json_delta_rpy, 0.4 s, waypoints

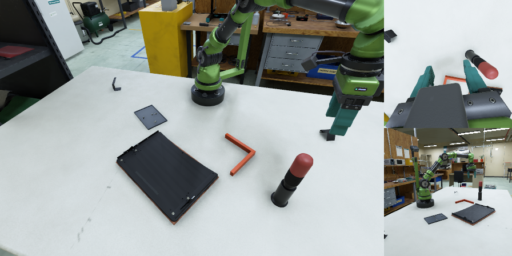R 544 16 241, 12 4 -99, 62 -78 5, 63. Camera 678 -441 542, -65 33 -69, 47 88 -2

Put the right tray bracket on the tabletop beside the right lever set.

{"arm": {"position": {"x": -11.4, "y": 58.5, "z": -27.9}, "rotation": {"roll": 0.0, "pitch": 2.7, "yaw": 29.3}, "grip": 0.70}}
